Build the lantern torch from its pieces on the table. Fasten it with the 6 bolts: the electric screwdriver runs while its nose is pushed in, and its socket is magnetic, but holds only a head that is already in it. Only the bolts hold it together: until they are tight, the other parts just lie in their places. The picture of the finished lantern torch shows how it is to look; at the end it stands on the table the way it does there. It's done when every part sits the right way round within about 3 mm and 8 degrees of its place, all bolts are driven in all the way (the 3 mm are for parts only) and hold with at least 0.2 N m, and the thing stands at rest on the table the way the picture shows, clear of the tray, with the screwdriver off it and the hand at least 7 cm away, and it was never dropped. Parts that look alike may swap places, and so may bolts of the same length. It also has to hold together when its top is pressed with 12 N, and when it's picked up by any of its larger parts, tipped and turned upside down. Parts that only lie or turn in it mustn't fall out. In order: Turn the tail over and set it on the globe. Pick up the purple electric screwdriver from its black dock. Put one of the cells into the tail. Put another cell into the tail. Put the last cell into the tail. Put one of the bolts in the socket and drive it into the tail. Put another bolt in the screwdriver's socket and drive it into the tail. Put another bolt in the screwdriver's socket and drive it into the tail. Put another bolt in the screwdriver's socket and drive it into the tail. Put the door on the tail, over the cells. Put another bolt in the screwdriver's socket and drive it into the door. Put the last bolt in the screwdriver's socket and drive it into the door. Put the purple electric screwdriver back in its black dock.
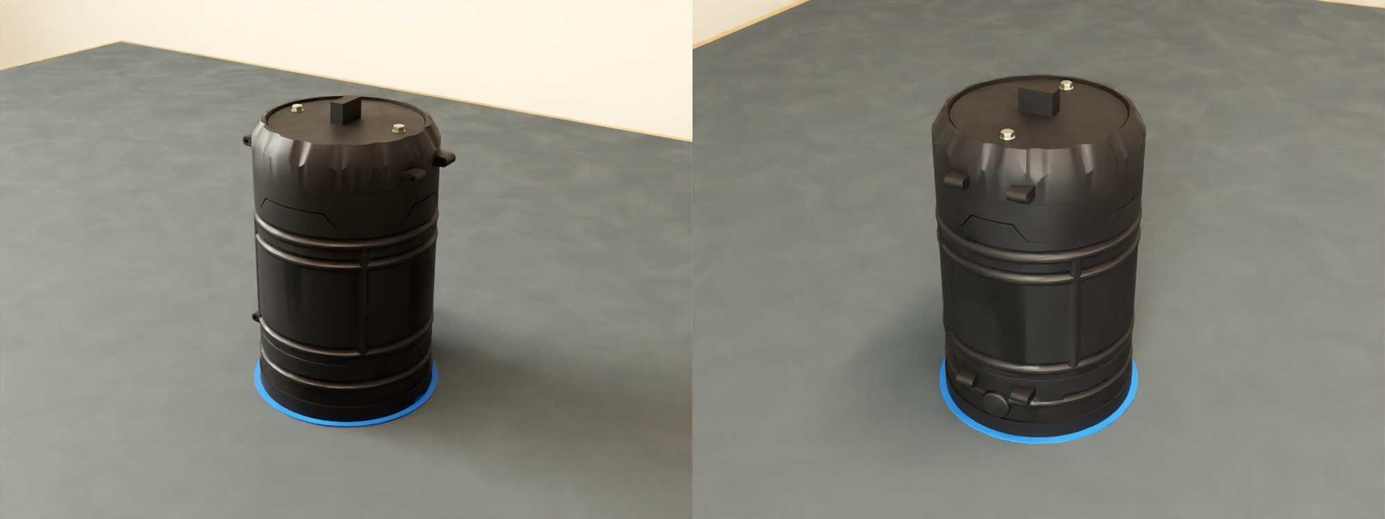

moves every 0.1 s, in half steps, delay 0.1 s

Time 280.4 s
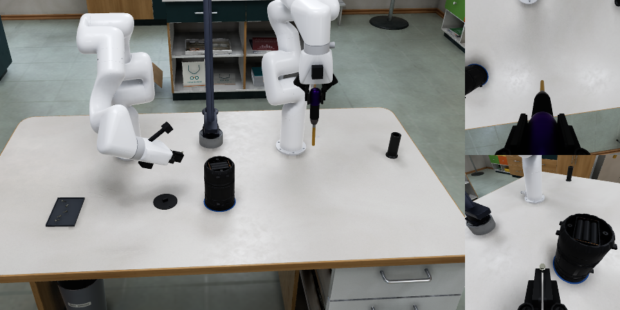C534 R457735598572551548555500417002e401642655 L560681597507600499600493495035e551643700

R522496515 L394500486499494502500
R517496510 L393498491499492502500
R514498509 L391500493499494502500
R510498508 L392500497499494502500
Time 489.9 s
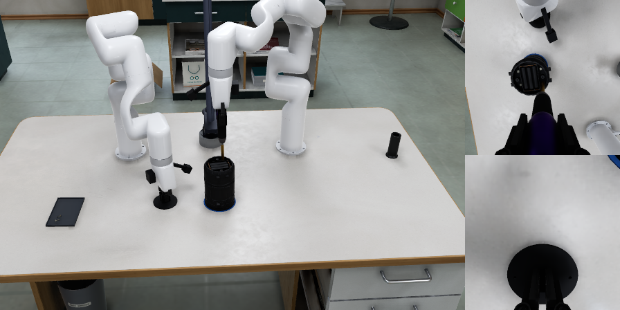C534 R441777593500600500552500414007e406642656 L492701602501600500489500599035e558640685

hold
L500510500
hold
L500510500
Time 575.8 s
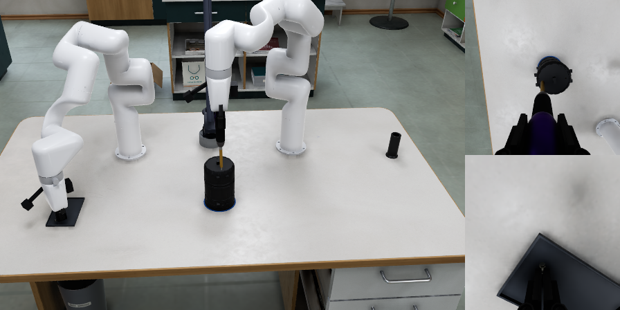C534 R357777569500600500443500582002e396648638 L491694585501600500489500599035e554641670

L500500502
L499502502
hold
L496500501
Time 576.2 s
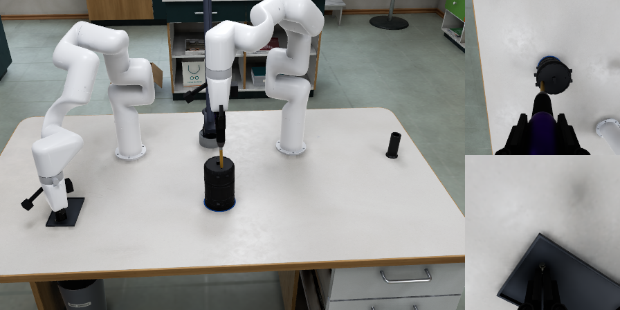C534 R357777569500600500443500582002e396648638 L491695585501600500489500599035e554641670

L498500499
L498502499
L500502498
L501502498
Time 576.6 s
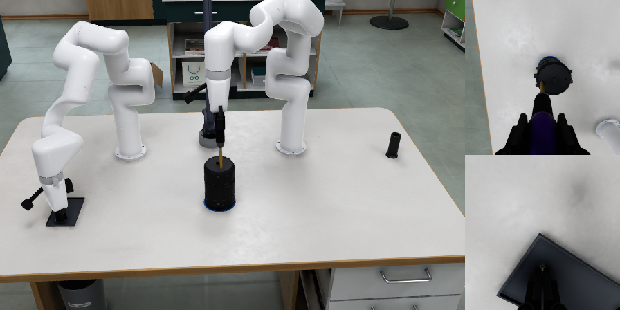C534 R357777569500600500443500582002e396648638 L491695585501600500489500599035e554641670

hold
L504502499
hold
L502500501
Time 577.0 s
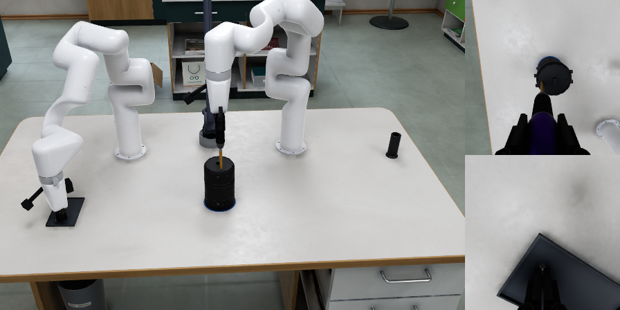C534 R357777569500600500443500582002e396648638 L491696585500600500489500599035e554641670

hold
L498500500
L498500500
hold
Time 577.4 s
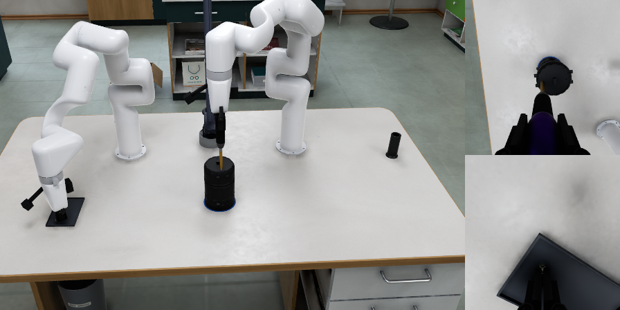C534 R357777569500600500443500582002e396648638 L491696585500600500489500599035e554641670

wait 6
L500502500
L500504500
L500508500
L500510500
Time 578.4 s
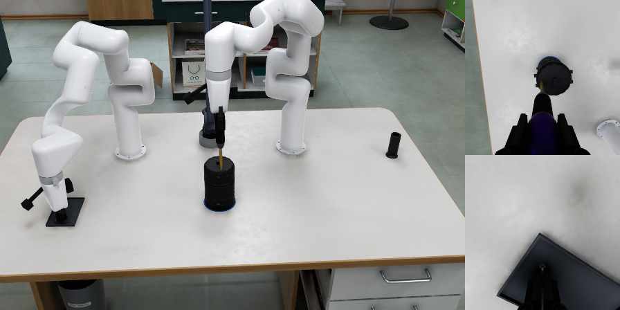C534 R357777569500600500443500582002e396648638 L491696585501600500489500599035e554641670

L500512500
hold
hold
L502512500
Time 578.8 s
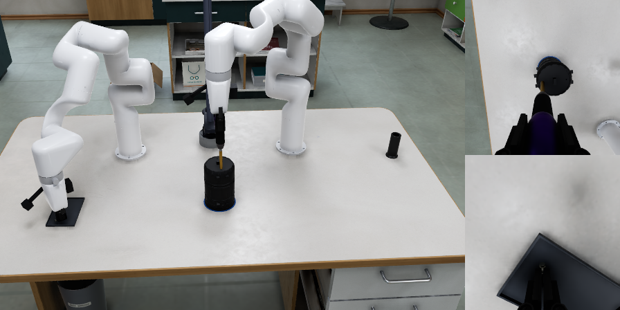C534 R357777569500600500443500582002e396648638 L491696585501600500489500599035e554641670

hold
hold
hold
L500512500
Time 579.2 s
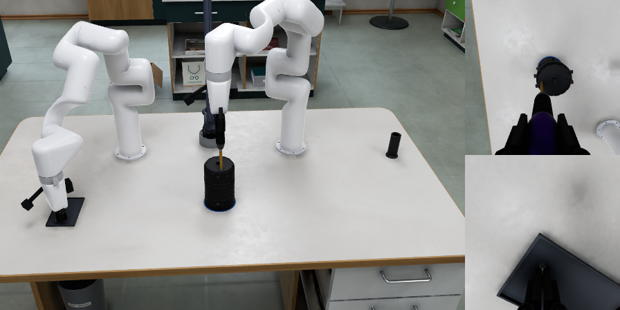C534 R357777569500600500443500582002e396648638 L491697585501600500489500599035e554641670

hold
hold
L500512502
hold
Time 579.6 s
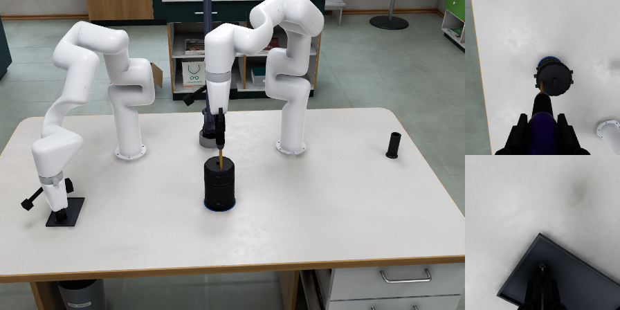C534 R357777569500600500443500582002e396648638 L491697585501600500489500599035e554641670

hold
L500512500
hold
L502514500
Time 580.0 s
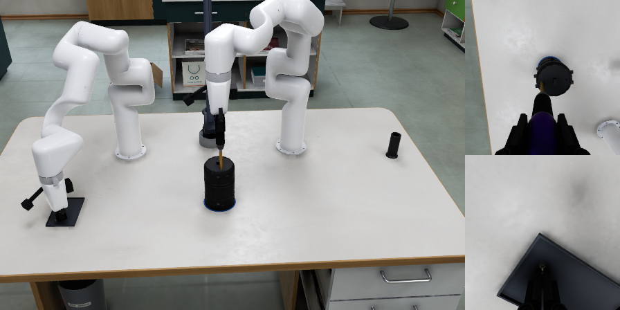C534 R357777569500600500443500582002e396648638 L491697585501600500489500599035e554641670

hold
hold
hold
hold
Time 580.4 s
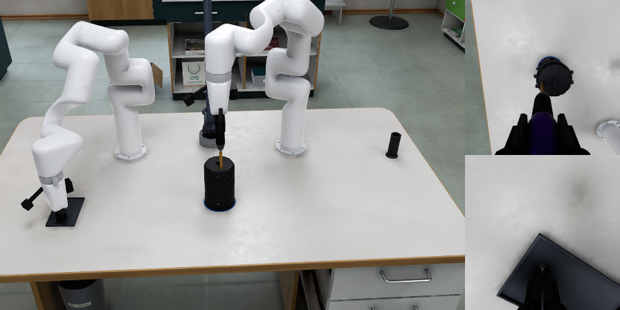C534 R357777569500600500443500582002e396648638 L491697585501600500489500599035e554641670

hold
L500512500
hold
hold
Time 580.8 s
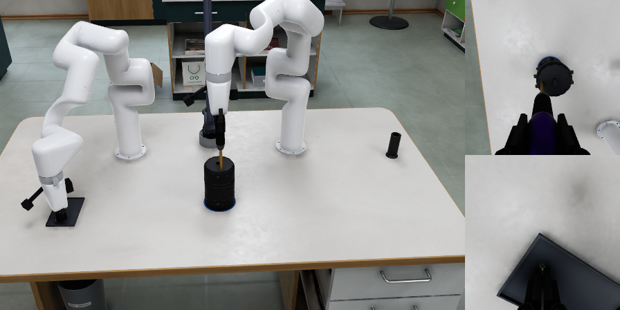C534 R357777569500600500443500582002e396648638 L491697585501600500489500599035e554641670

L500512502
hold
hold
L502514500
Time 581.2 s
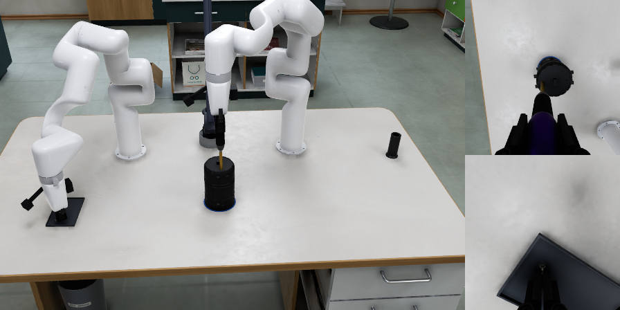C534 R357777569500600500443500582002e396648638 L491698585501600500489500599035e554641670

hold
hold
hold
hold
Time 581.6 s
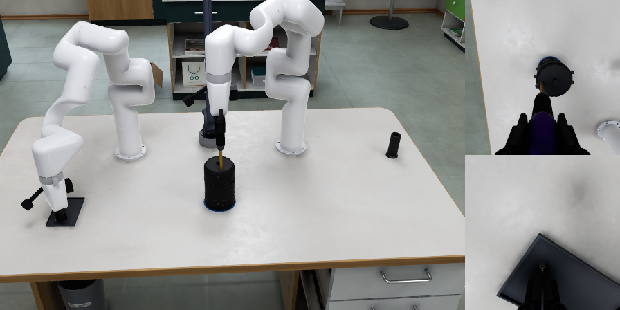C534 R357777569500600500443500582002e396648638 L491698585501600500489500599035e554641670

hold
hold
L500512500500502500500
hold
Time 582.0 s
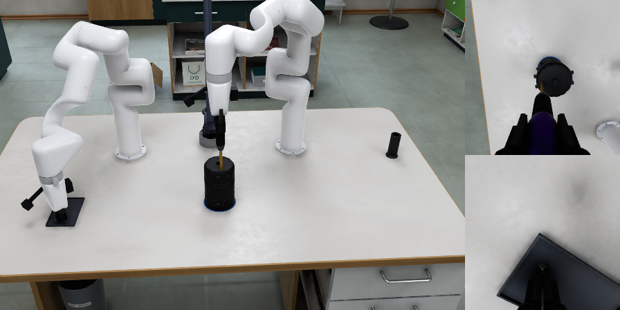C534 R357777569500600500443500582002e396648638 L491698585501600500489500599035e554641670

hold
hold
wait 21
R500502500
R500492500 L500502502
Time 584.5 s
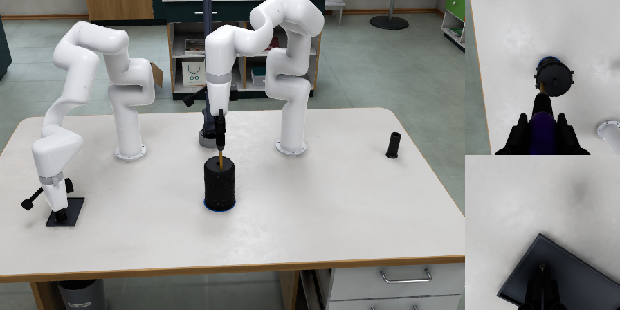C534 R357777569500600500443500582002e396648638 L491698585501600500489500599035e554641670

R500478500 L500488502
R500452500500498500500 L499470502500506500500
R504434501501496498500 L497452503500514500500
R519424502504480491500 L486442510500532500500
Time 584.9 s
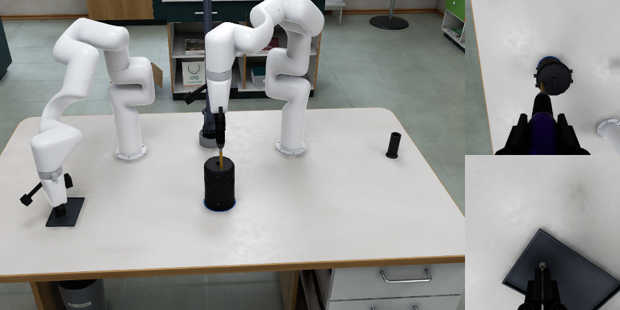C534 R357768569501600500442500581002e395645644 L491692585500600500494500600035e554641670

R534428506508462484500 L478458518500550500500
R549438509511448479500 L470474528500560500500
R558450511510440473500 L466476529500564500500
R567464513507436470500 L463484534500566500500
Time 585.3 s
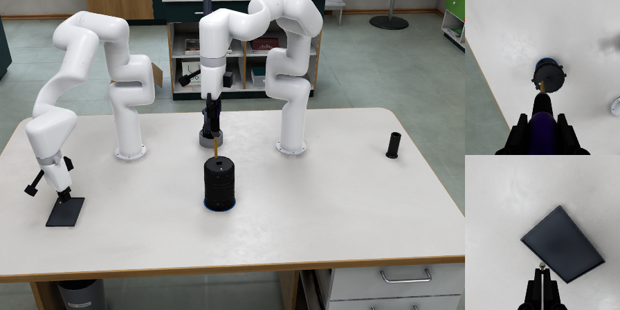C534 R366756571513599509418506557002e394643652 L485686590500600500535500594035e553641670

R569470512504436466500 L461490534500568500500
R573476513502436465500 L461490534500568500500
R571480514499438463500 L460494532500566500500
R575480513497438462500 L464494531500562500500
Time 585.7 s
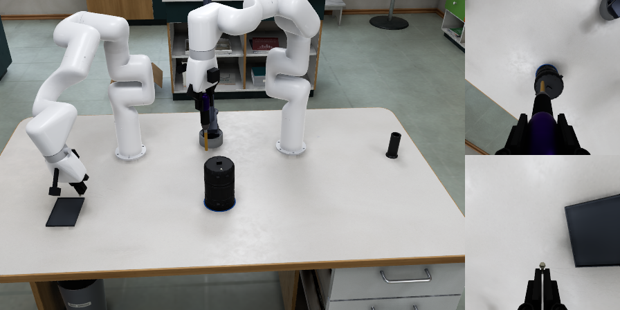C534 R381750574530593519405527516002e395643651 L477684597500600500575500566035e551641670

R576482515495440460500 L466492531500556500500
R573484513492444459500 L473492523500546500500
R574488515489444455500 L478494518500538502500
R577488514486444452500 L481494515500530500500
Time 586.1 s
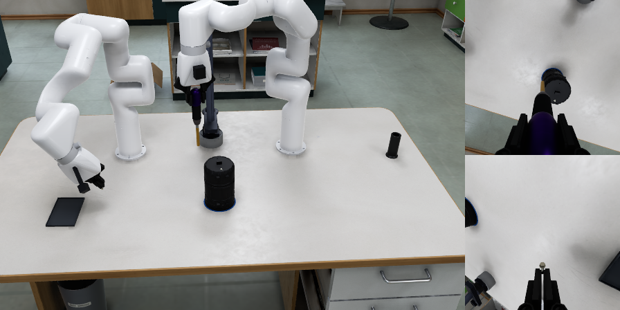C534 R396747577545584530419553475002e395644648 L471683603500600500594500535035e550642669

R574488517484448452500 L486494511500524500500
R574490517480452451500 L490494509500518500500
R574490517478452450500 L493496506500514500500
R572490518478456450500 L493494506500510500500
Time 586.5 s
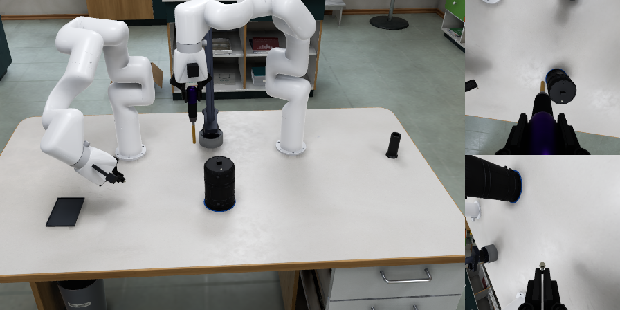C534 R412744581559571539456569442002e396645645 L468682604500600500598500521035e549642669

R572488518475458448500 L495496505500508500500
R569488521473462447500 L497496503500508500500
R569490523472464445500 L497498503500506500500
R569490523470466445500 L499498502500504500500
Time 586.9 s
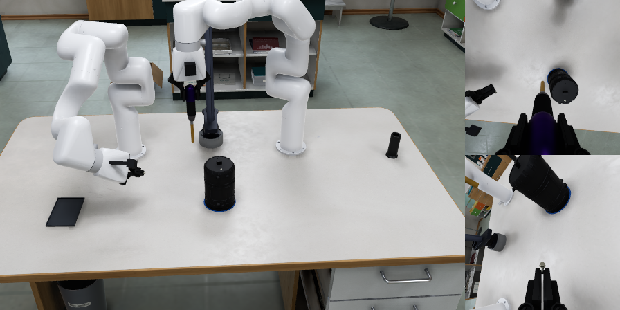C534 R427742585570554546502564423002e396647641 L467682605500600500599500515035e549642668

R571488522468468444500 L499496502
R570488524468472444500 L500496500500502500500
R566488525468478444500 L500498500
R567488529466480444500
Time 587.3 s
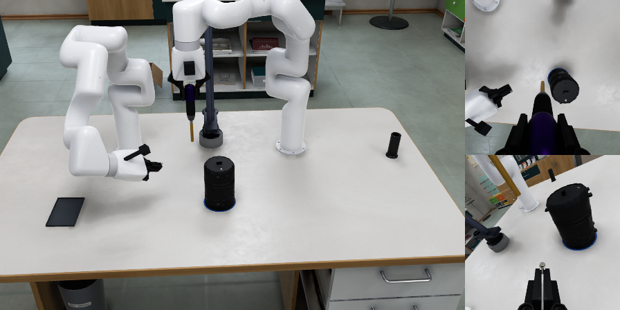C534 R442739590578535552541534415002e397649637 L467682606500600500599500514035e549642668

R565488532467484448500
R561490533474488459500
R557492534483494471500
R548490528490498484500
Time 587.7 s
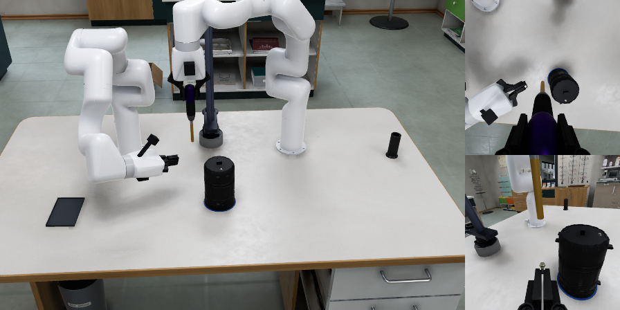C534 R455737597582520554555503416002e398649636 L467682606500600500599500514035e549642668

R538492522496500493500
R529496518
R525496519
R517496512
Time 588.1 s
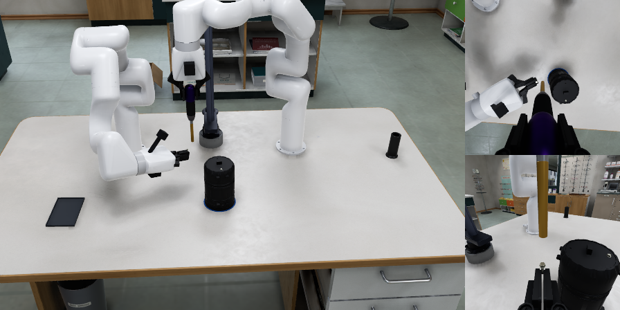C534 R462736601582518554555500416002e399648639 L467682606500600500599500514035e549642668

R513498509
R510500506
R507498504
R507498504
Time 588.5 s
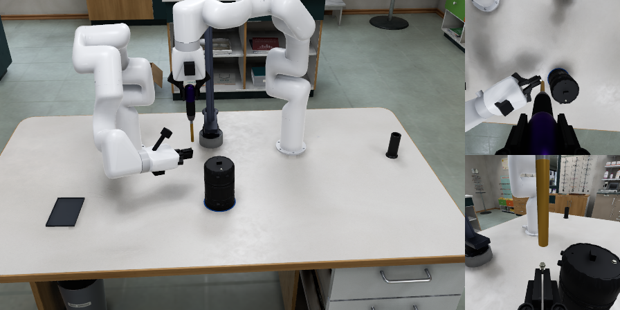C534 R464736603582518554555500416002e400647640 L467682606500600500599500514035e549642668

hold
R503500503
R500500500
hold
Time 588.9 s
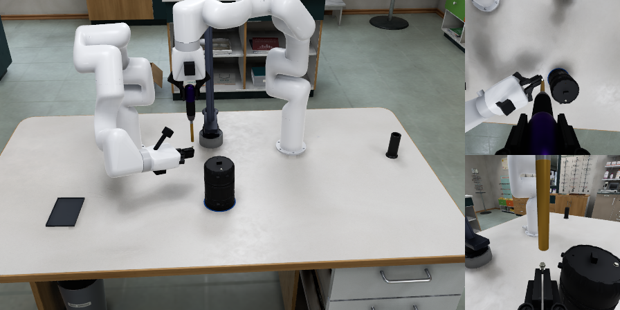C534 R465735603582518554555500416002e400647641 L467682606500600500599500514035e549642668

hold
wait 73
L498506500
L498514500
L498518500
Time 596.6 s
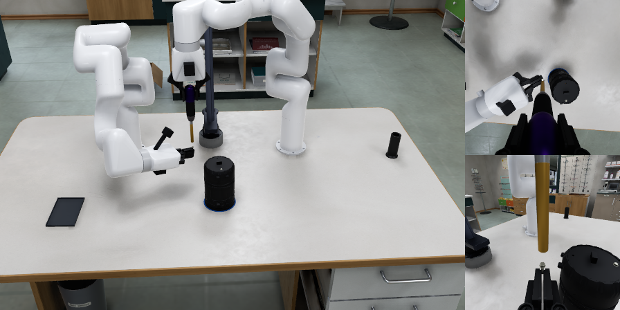C534 R465735603582518554555500416002e400647641 L467683606500600500599500514035e549642669

L500512500
L502510500
L502508500
L500506500
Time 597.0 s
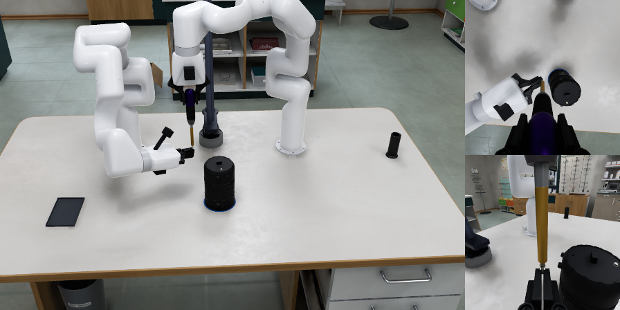C534 R465735603582518554555500416002e400647641 L467686606500600500599500514035e550642669

L498504500500496500500
L498502500500476500500
L498502500500450500500
L500500500500426500500
